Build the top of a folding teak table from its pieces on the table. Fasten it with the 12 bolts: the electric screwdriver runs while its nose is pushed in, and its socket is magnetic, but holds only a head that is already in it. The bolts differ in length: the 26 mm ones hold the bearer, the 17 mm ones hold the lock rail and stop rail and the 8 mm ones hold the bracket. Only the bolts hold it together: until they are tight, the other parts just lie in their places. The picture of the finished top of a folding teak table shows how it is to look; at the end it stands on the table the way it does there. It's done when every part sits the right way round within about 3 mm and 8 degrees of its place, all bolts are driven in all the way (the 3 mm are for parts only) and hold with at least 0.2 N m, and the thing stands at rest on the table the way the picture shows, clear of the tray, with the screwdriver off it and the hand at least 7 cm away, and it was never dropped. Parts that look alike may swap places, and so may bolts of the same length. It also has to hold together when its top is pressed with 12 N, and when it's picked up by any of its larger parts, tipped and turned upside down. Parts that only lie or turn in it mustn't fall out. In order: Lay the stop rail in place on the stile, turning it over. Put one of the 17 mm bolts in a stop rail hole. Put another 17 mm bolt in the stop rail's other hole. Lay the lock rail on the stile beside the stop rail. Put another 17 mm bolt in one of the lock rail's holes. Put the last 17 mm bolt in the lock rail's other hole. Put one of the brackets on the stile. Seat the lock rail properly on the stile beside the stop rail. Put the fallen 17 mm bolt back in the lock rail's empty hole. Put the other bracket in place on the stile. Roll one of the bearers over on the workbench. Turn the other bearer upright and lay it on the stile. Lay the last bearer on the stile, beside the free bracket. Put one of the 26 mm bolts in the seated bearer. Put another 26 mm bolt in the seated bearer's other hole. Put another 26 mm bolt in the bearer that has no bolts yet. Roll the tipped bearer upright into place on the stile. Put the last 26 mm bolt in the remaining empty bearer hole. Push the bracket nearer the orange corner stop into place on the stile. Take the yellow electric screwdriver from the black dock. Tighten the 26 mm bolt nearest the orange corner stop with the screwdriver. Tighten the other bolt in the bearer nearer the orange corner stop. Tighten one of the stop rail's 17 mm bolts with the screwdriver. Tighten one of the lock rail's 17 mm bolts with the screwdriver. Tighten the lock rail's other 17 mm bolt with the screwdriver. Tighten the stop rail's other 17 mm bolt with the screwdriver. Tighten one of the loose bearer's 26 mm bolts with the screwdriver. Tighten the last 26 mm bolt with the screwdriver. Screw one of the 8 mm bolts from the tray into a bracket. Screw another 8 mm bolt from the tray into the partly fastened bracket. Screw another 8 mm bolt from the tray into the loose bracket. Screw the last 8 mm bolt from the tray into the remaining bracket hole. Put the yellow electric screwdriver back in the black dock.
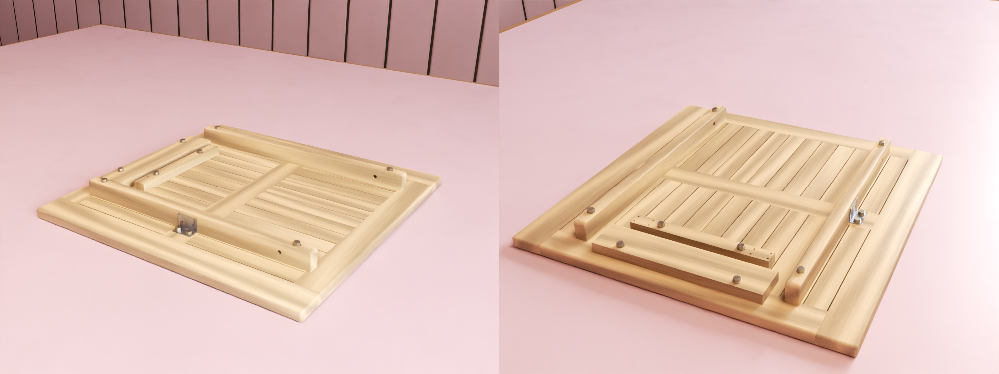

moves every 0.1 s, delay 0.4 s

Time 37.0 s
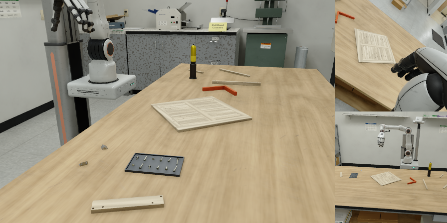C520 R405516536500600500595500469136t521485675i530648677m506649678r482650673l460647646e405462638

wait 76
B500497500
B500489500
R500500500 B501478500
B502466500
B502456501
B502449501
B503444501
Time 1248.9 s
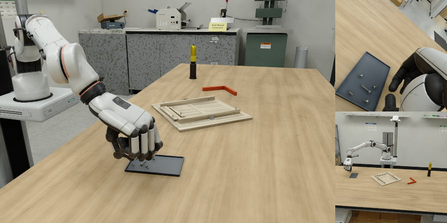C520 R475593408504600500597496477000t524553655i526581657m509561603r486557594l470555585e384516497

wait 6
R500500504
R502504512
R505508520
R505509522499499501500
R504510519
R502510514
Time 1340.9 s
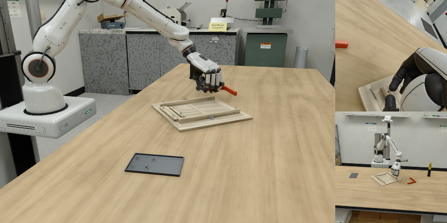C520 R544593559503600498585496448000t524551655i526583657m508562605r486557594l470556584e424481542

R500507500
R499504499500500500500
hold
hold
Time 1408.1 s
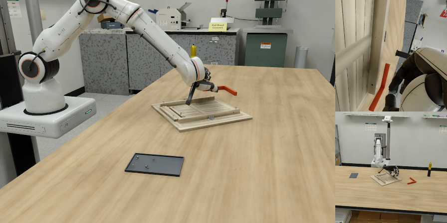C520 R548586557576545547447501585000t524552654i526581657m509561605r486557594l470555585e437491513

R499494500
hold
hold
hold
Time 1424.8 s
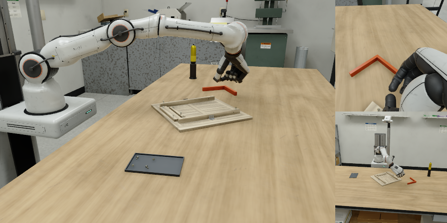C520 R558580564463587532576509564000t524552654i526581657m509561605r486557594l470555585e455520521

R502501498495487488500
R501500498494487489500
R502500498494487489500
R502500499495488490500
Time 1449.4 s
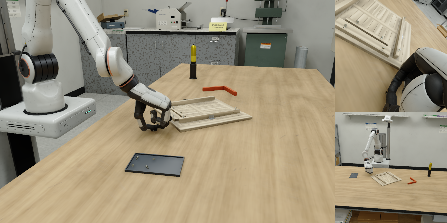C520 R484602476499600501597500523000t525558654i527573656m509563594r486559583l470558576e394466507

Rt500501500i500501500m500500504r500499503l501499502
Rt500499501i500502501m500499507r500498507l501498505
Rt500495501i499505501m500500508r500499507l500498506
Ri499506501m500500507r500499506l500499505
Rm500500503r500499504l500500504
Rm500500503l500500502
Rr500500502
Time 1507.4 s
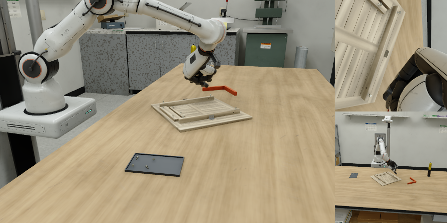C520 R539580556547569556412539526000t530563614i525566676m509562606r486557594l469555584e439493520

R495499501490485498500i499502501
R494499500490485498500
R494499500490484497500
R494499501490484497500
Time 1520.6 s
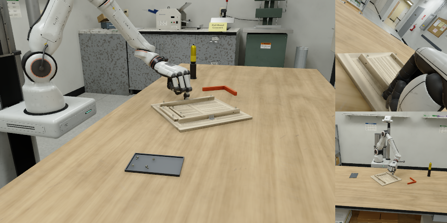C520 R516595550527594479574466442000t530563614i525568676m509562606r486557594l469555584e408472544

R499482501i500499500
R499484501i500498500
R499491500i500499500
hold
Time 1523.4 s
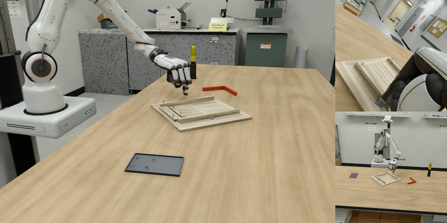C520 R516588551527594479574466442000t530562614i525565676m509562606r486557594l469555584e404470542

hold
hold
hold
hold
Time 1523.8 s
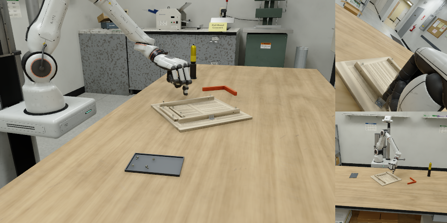C520 R516588551527594479574466442000t530562614i525565676m509562606r486557594l469555584e404470542

hold
hold
hold
hold
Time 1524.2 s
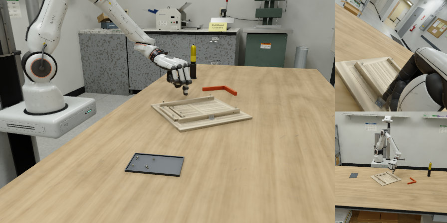C520 R516588551527594479574466442000t530562614i525565676m509562606r486557594l469555584e404470542

hold
hold
hold
hold
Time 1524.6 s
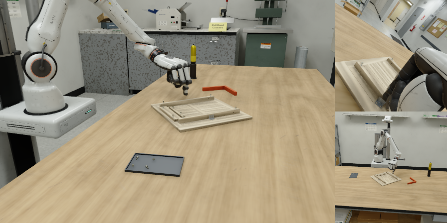C520 R516588551527594479574466442000t530562614i525565676m509562606r486557594l469555584e404470542

hold
hold
hold
hold
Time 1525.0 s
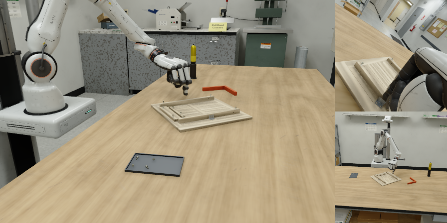C520 R516588551527594479574466442000t530562614i525565676m509562606r486557594l469555584e404470542

hold
hold
hold
R499501500
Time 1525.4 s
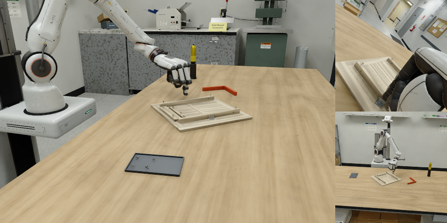C520 R516588551527594479574466442000t530562614i525565676m509562606r486557594l469555584e404470542

R498505500
R498508501
R498510501
R499509500
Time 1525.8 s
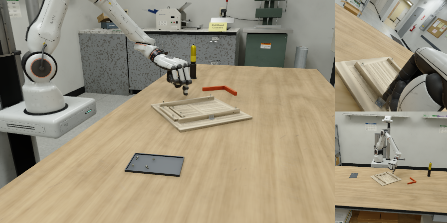C520 R516588551527594479574466442000t530562614i525565676m509562606r486557594l469555584e404470542

R499507499
R499505499
R500504499
R500503499
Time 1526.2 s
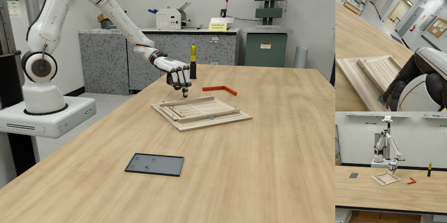C520 R516590551527594479574466442000t530562614i525565676m509562606r486557594l469555584e406471543

hold
hold
hold
hold
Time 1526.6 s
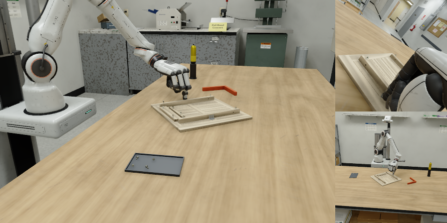C520 R516594551527594479574466442000t530562614i525565676m509562606r486557594l469555584e407472544

hold
hold
hold
hold
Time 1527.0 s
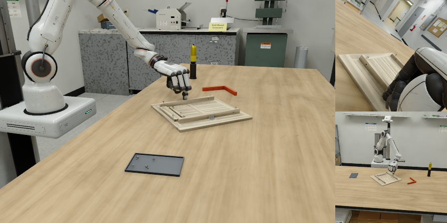C520 R516594551527594479574466442000t530562614i525565676m509562606r486557594l469555584e407472544

hold
R499501499
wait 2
R500500500
hold
R499500500
R499500499
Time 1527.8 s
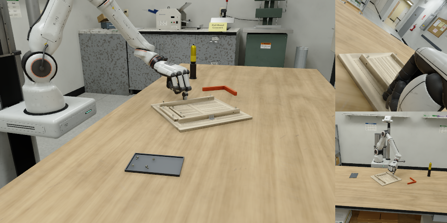C520 R516595551527594479574466442000t530562614i525565676m509562606r486557594l469555584e408472544

R500500498
R500501497i499502501
R501500498i499505502
R501500498i500503501
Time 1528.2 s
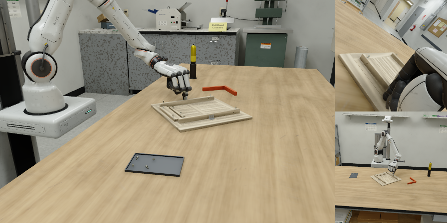C520 R516595551527594479574466442000t530562614i525565676m509562606r486557594l469555584e408472544

R501500498i499503501
R501500497
hold
R501500498i500503501
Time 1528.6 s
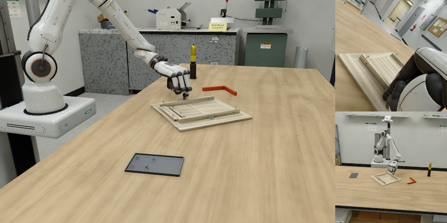C520 R516595551527594479574466442000t530563614i525565676m509562606r486557594l469555584e408472544

R500499498
hold
hold
R500500499
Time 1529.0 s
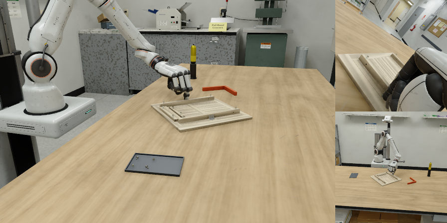C520 R517595550527594479574466442000t530563614i525566676m509562606r486557594l469555584e408473544

Ri499501500
hold
hold
hold
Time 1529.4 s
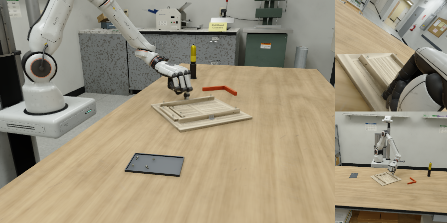C520 R517595550527594479574466442000t530563614i525567677m509562606r486557594l469555584e408472544

Ri500503501
Ri500502501
R499499500
R498498501i499503501
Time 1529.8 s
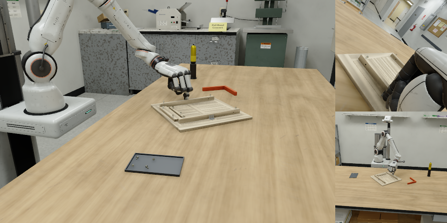C520 R517595550527594479574466442000t530563614i525564676m509562606r486557594l469555584e409473544

R498493502i499503501
R499487502
R499483502
R498482501
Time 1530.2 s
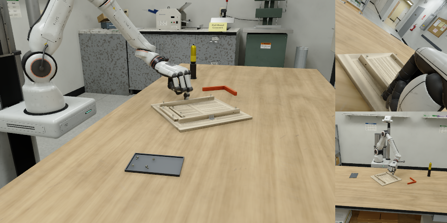C520 R517595550527594479574466442000t530563614i525566676m509562606r486557594l469555584e409473544

R498486501
R499493500
hold
hold
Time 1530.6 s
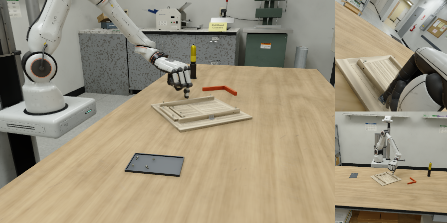C520 R517590551527594479574466442000t530563614i524568677m509562606r486557594l469555584e406471543

hold
hold
hold
hold
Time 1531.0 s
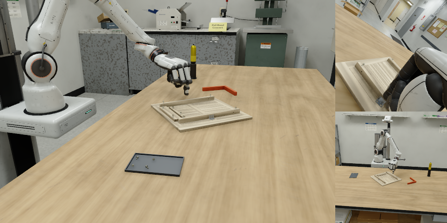C520 R516588551527594479574466442000t530563614i524568677m509562606r486557594l469555584e404470542

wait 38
R499497499
R499492499
R499485500
R500475500
R500466499
R499458499
R499453500
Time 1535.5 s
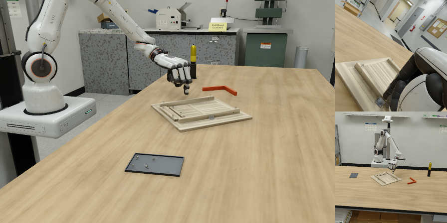C520 R516586551527594479574466442000t530563614i524568677m509562606r486557594l469555584e403470541

R499452500
R499451499
R499453499
R500453499
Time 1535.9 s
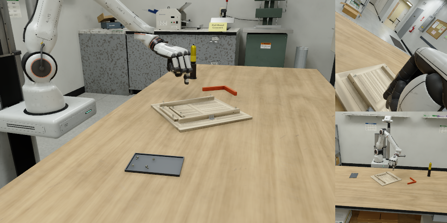C520 R516572551527594479574466442000t530563614i524568677m509562606r486557594l469555584e396467537

R500459499
R500466498
R500476498
R500485499
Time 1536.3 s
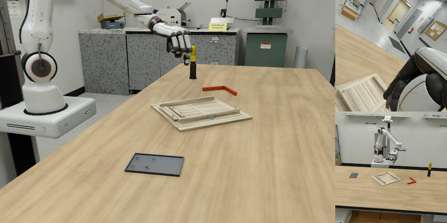C520 R516554551527594479574466442000t530563614i524568677m509562606r486557594l469555584e388464533

R500494499
hold
R499499499
hold
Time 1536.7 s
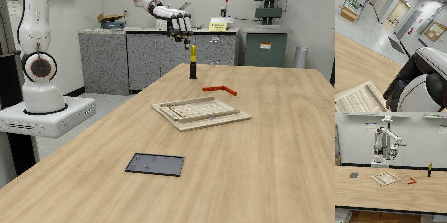C520 R516536551527594479574466442000t530563614i524568677m509562606r486557594l469555584e384463530

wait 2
B500504500
B500511500
B500520500
B500529500
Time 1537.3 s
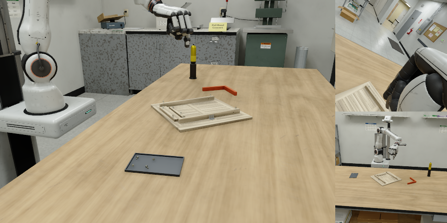C520 R516535551527594479574466442000t530563614i524568677m509562606r486557594l469555584e384463530

B500538500
B500546500
B501552500
B501558500
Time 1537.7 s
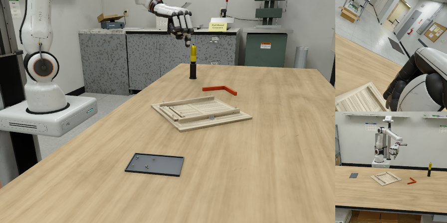C520 R518535555527594479574466441000t530563614i524568677m509562606r486557594l469555584e385463535

B501562500
B500566499
B500568499
B500569500
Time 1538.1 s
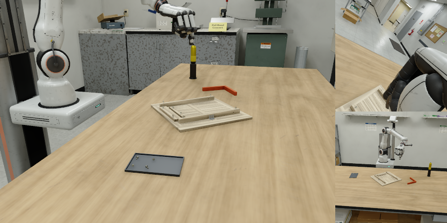C520 R523535571527594479574466441000t530563614i524568677m509562606r486557594l469555584e391463553

B501568500
B501567500
B501564500
B500560500
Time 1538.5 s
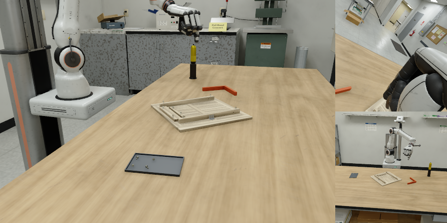C520 R532535601527594479574466441000t530563614i524568677m509562606r486557594l469555584e400463580

B500555500
B500548500
B500540500
B500532500
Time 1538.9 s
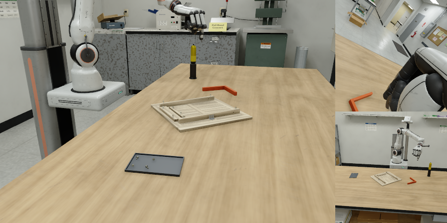C520 R542535629527594479574466441000t530563614i524568677m509562606r486557594l469555584e409463608

B500524500
B500515500
B500506500
hold
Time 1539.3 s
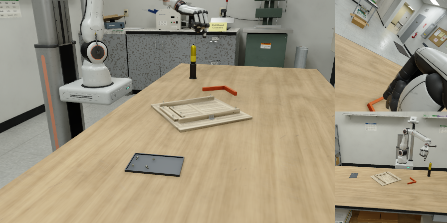C520 R548535649527594478573466441000t530563614i524568677m509562606r486557594l469555584e415463629

hold
hold
hold
hold
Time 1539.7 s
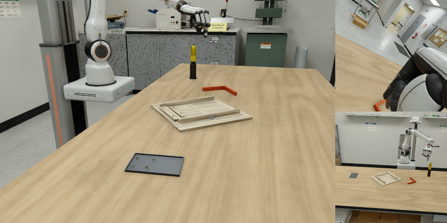C520 R550535656527594478573466441000t530563614i524568677m509562606r486557594l469555584e417463636

hold
hold
hold
hold
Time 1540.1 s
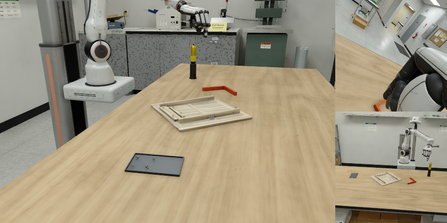C520 R550535656527594479573466441000t530563614i524568677m509562606r486557594l469555584e417463636

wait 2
Rt500500506i499507502m500500502
Rt498496530i499527506m499503522
Rt495469556i502555505m498519550
Rt493437555i507567499m499563565l501500500
Rt494432532i507553495m501580548
Rt497453508i508528495m502566521
Rt499478498i505511498m502529503
Rt499490497m501511499
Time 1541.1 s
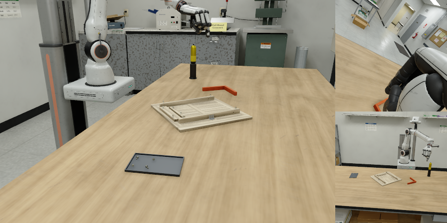C520 R550535656527594479573466441000t528558645i523595683m508564630r486557594l469555584e417463636

Rt500495499
hold
hold
R499498499t500507501i500496501m500496500
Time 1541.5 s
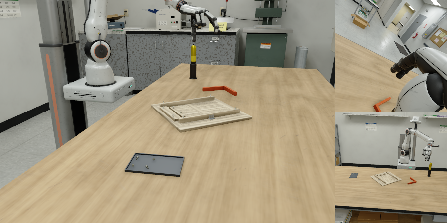C520 R550535656527594479574466441136t522489677i533648677m509645679r486557594l469555584e417463636

R499495502499500501500t499512501i500491501m500490500
R499490505497499503500t499513501i500488500m500487500
R498485509494499506500t500512500m500487500
R498481513491499508500t500512500i500492499m500487500
